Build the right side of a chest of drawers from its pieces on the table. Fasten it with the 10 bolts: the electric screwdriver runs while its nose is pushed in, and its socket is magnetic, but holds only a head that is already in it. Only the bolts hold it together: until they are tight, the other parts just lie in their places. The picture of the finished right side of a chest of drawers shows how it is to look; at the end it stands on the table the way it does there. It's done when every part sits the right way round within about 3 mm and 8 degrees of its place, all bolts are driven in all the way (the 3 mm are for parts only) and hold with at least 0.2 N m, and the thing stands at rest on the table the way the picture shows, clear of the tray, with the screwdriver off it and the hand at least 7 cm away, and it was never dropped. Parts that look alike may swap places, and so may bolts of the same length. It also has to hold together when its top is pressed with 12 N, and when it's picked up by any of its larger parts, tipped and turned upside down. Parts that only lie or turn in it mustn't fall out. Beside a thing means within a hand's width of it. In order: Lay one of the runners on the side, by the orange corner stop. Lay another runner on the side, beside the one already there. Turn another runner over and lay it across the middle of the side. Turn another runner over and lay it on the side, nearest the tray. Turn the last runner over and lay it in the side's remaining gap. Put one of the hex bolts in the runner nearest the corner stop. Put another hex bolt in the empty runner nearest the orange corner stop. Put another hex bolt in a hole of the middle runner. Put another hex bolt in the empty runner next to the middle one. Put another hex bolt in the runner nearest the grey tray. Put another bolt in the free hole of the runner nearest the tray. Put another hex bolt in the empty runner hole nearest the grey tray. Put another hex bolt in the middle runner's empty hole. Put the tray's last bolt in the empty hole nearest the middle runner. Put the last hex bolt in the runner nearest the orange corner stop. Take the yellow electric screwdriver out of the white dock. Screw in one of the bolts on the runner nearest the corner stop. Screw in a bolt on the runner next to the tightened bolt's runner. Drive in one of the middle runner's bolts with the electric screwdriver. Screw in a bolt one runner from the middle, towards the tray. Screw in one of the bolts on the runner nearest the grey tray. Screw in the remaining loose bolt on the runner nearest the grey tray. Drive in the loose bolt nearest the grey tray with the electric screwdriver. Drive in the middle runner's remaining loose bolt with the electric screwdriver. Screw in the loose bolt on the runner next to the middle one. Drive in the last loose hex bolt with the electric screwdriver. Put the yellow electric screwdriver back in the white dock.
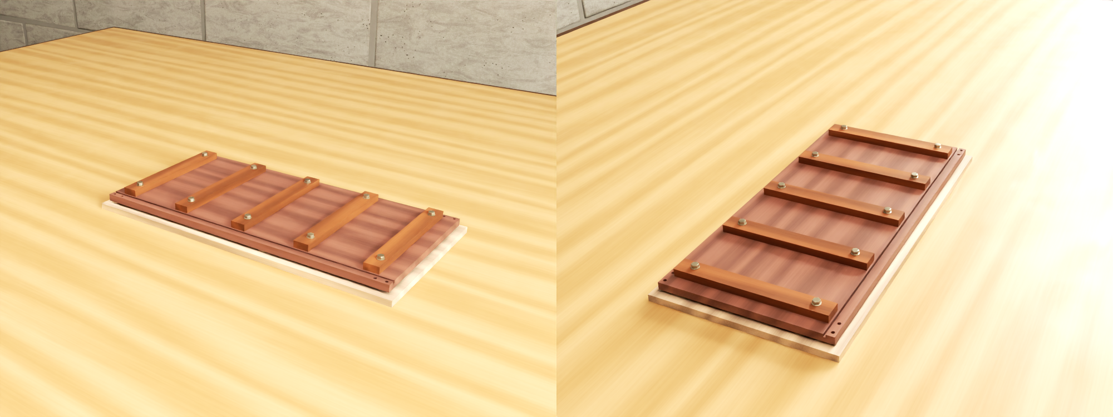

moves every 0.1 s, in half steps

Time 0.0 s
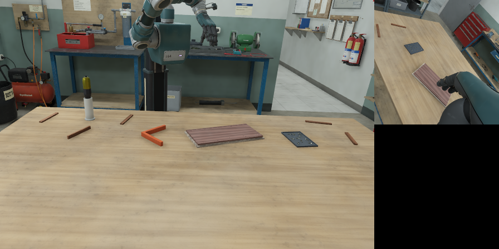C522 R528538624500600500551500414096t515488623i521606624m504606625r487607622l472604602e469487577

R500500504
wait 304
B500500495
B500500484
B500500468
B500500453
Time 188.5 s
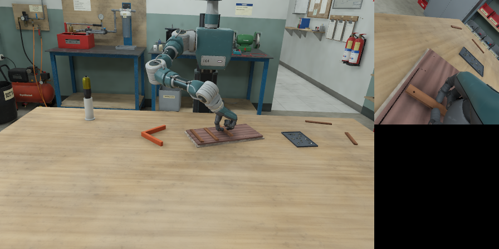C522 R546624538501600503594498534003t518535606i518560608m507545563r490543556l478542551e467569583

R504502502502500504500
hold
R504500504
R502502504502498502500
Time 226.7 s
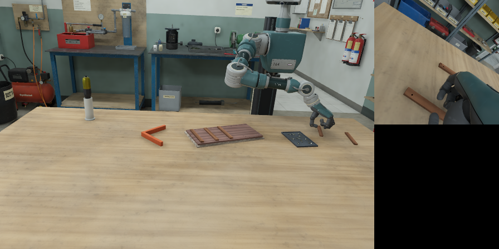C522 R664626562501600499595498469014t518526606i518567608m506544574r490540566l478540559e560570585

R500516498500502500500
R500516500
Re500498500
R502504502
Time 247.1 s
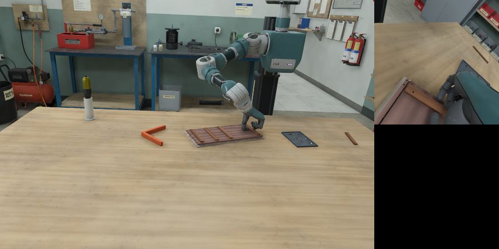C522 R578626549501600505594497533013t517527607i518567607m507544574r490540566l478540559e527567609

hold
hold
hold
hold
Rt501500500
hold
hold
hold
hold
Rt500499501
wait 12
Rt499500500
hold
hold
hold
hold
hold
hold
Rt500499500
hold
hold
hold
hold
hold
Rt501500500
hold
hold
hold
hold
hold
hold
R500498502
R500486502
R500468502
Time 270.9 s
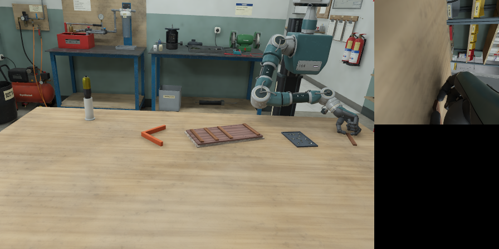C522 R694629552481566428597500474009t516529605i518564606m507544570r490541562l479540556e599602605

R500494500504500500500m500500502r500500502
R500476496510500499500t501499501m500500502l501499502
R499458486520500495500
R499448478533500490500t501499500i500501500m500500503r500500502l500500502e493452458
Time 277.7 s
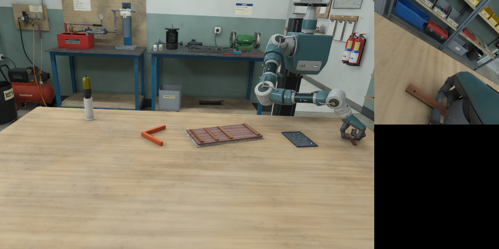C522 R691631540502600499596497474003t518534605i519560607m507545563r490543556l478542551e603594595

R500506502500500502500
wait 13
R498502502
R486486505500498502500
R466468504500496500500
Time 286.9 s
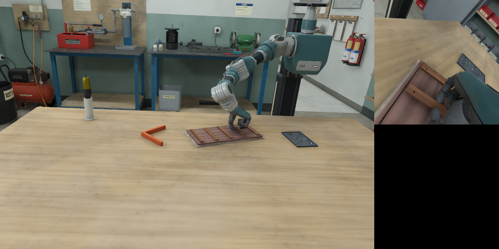C522 R562625544502600502594498534003t518534606i518560607m507545563r490543556l478542551e566569605

R502500504502498502500
R504500504502498502500
R504500502502498502500
R502500504
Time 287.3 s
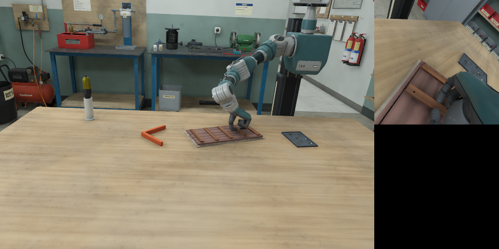C522 R562625544501600504594498535003t518534606i518560607m507545563r490543556l478542551e567569604

R502500504502500502500
R502498504502500502500
hold
hold
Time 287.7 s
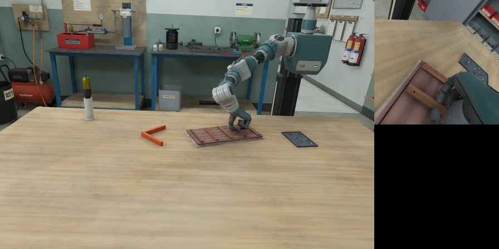C522 R562625544500600505594498535003t518534606i518560607m507545563r490543556l478542551e568569603

hold
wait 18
R504500506
R504502506498502500500
hold
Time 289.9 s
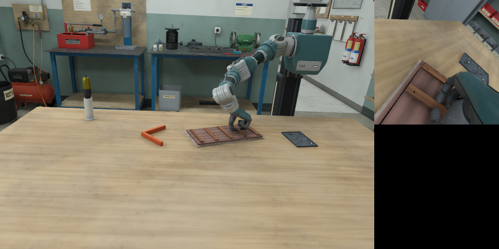C522 R562626544500600505594498535003t518534606i518560607m507545563r490543556l478542551e567569604

R502502502
hold
R504502502
R502500504
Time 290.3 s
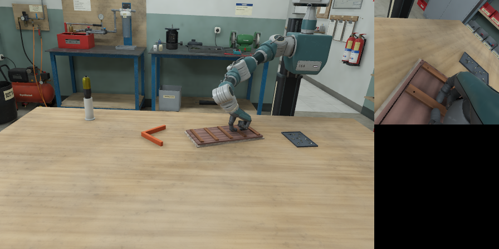C522 R562626544500600505594498534003t518534606i518560607m507545563r490543556l478542551e567569604

R502502504t500504499i501496498
Rt500501499i500498499
Rt500499500i500501500
Rt500498500i500502500m500500501
Rt500497500i500503500
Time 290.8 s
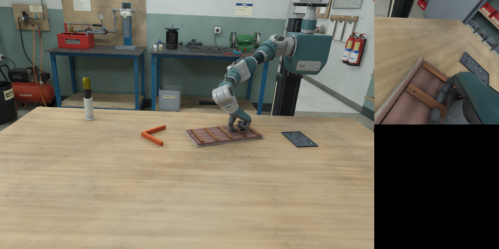C522 R562627544500600505594498535004t518534606i518560607m507545563r490543556l478542551e568570604

Rt500494502i499506501m500499503r500499503l500499503
Rt500493503m500499506
Rt500494502m500500506r500497507l500498506
Rt500495501m500500506r500498506l501498506
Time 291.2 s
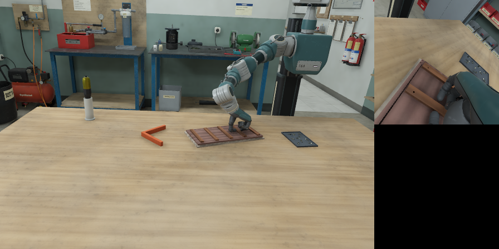C522 R562627544500600505594498535011t518528607i517566608m507544568r490541560l478541554e568570604

Rt499496500m499500505r500499506
Rm499500504
R502498504l500500501
hold
Rt500501500i500498500
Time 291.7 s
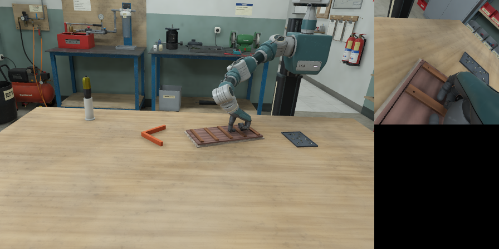C522 R562627544500600505594498534015t517525606i517567608m506544573r490540565l479539559e567570604

Rt501504499i501496498m500500499r500500499l500500499
Rt501506498i501494497m501500497r500500497l500500497
Rt500501500i500501500m501500500r500500499l500500499
Rm500500502r500500502l500500502
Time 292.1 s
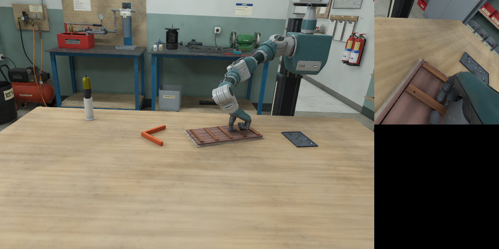C522 R562627544500600505594498534010t517529605i518564606m507544572r490540564l479539557e567570604

Ri499504502
hold
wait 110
R508486503500502500500
R516466503500508500500
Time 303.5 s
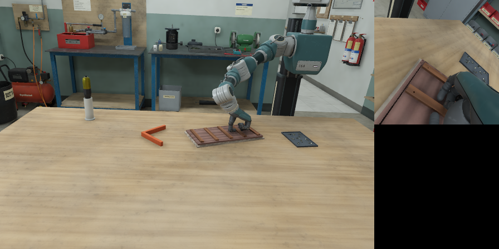C522 R562626544500600505594498534013t517528606i517566608m506544574r490540566l479539560e567570605

R536452502502522500500e474494530
R558448500504540500500i500499500
R578456499504552498500t500502500i500498500
R590468496504558498500t501507498i501493497m500500498r500500498l500500498
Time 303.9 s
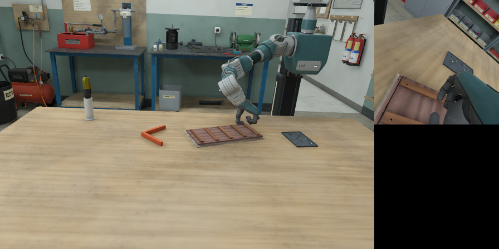C522 R572617544501600506599498511012t517528606i517566608m506544574r490540566l479539560e561570613

R594480496504558498500t501513495i502488494m500500497r500500497l500500497
R596488494504560496500t502519491i503482490m500500497l501500497
R596496494504560496500t502515494i503487494m500500497r500500497l501500497
R594502494502560496500t502513495i501489496m500500497r500500497
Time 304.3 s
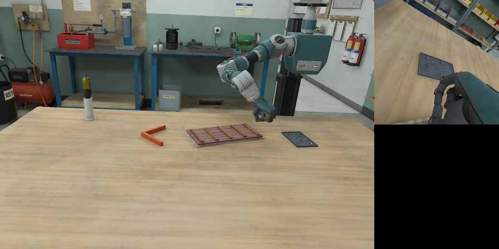C522 R591614542505600508596497471000t518541602i523552602m506544571r490540563l479539557e556573622

R594506494502560496500t501509496i497494499m500500497r500500497l500500498
R594508496502562494500t501510495i498492497m500500497r500500497l500500498e490502527
R594512498502562494500t500493503i498505504m500500506r500500505l499500503
R594516498500560496500l500500504
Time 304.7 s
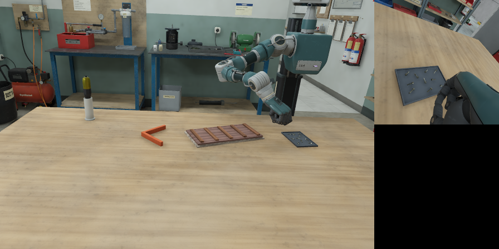C522 R609616541511599507576496435000t517542604i519553605m506543568r490540561l479539555e554574627

R594524498500558496500i499505503r499501504l500500504
R592530498500556494500r500500502l500500502
R574534501500546494500
R550536501498530496500r500500501l500500501
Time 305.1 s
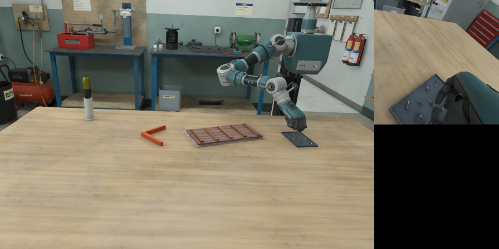C522 R627622541516599502547494412000t517536606i518558608m506544574r490540566l479539559e558580626

R524528500498516498500
R510514501500506500500
hold
hold
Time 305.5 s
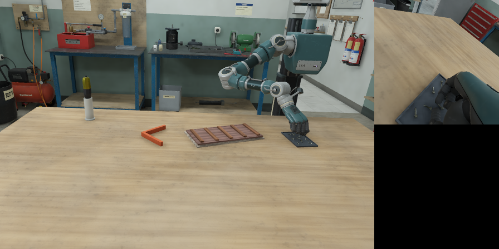C522 R630625540517599501540494409000t517535606i518558608m506544574r490540566l479539560e560583626

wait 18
R504500504
R508502505500502500500
R511504507500504500500
R511506507
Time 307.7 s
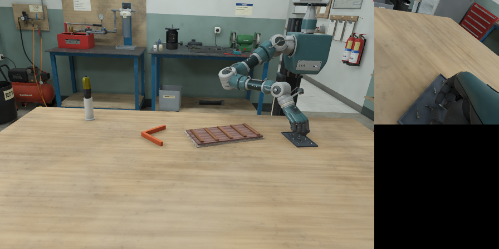C522 R631626541517599501539494408000t517535606i518558608m506544574r490540566l479539560e560584626

R509506507
R508508505
R504510504
R502510504500502500500
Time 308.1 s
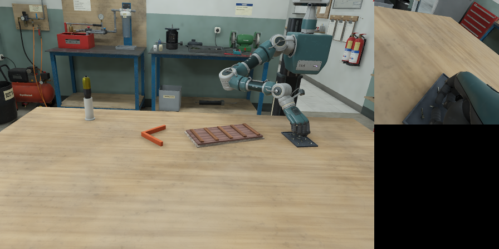C522 R632628542517599501539494408000t517535606i518558608m506544574r490540566l479539560e561585627

R502508504
R504506502
R502508502
R502508502
